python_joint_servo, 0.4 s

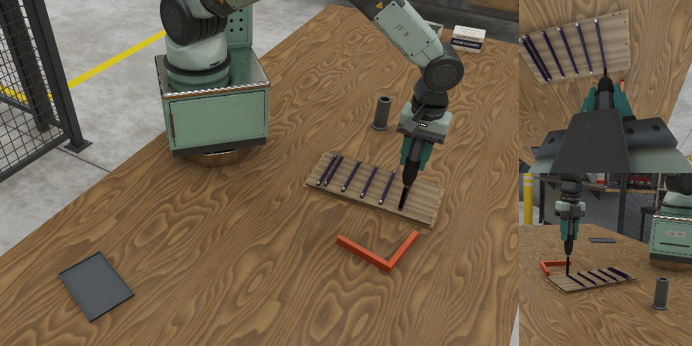R joints -29 52 30 88 -32 48 -68, 364 378 163, 1 -1 -100, 65 76 0, 30. Camera 1068 -148 809, -74 19 -65, 24 97 1
arm.servo_j([-0.513, 0.910, 0.519, 1.541, -0.561, 0.844, -1.182])
arm.gripper.move(0.030)

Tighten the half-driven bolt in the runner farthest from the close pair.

arm.servo_j([-0.513, 0.915, 0.516, 1.548, -0.565, 0.829, -1.179])
arm.gripper.move(0.000)
